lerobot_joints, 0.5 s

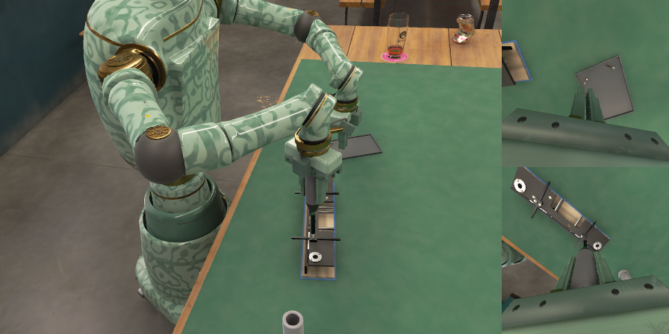R joints 104 57 -97 106 124 -105 23, 485 -289 185, 0 0 -100, 86 -50 0, 33. L joints 78 23 -85 88 102 -103 85, 506 87 50, 0 -1 -100, 21 98 -1, 5. Torso joints 280. Base. Camera 616 -1026 856, -26 74 -62, 96 27 -9
{"right_j1.pos": 104.4, "right_j2.pos": 56.9, "right_j3.pos": -96.7, "right_j4.pos": 106.4, "right_j5.pos": 124.5, "right_j6.pos": -104.6, "right_j7.pos": 22.5, "right_grip.pos": 30, "left_j1.pos": 78.4, "left_j2.pos": 22.9, "left_j3.pos": -85.4, "left_j4.pos": 88.0, "left_j5.pos": 102.5, "left_j6.pos": -102.7, "left_j7.pos": 84.8, "left_grip.pos": 5, "t1.pos": 280.0, "forward.pos": 0.0, "left.pos": 0.0, "turn_left.pos": 0.0}

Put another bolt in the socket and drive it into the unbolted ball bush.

{"right_j1.pos": 104.5, "right_j2.pos": 56.9, "right_j3.pos": -96.7, "right_j4.pos": 106.6, "right_j5.pos": 124.6, "right_j6.pos": -104.7, "right_j7.pos": 22.7, "right_grip.pos": 1, "left_j1.pos": 76.5, "left_j2.pos": 21.7, "left_j3.pos": -86.0, "left_j4.pos": 85.6, "left_j5.pos": 99.9, "left_j6.pos": -101.2, "left_j7.pos": 82.9, "left_grip.pos": 7, "t1.pos": 280.0, "forward.pos": 0.0, "left.pos": 0.0, "turn_left.pos": 0.0}
